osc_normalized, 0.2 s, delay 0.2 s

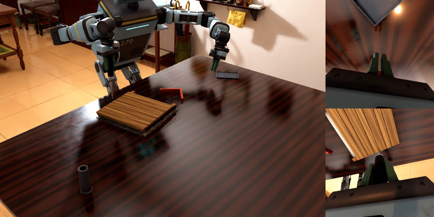R 511 -403 260, 0 0 -100, 17 -99 0, 29. L 574 296 81, 7 -37 -92, 98 -13 13, 9. Base. Camera 1921 -1149 920, -69 53 -50, 61 79 0

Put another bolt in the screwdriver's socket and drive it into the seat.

[-0.001, -0.030, -0.048, 0.000, 0.000, 0.000, 1.00, 0.024, 0.156, -0.025, 0.123, 0.122, 0.386, 0.83, 0.000, 0.000, 0.000]
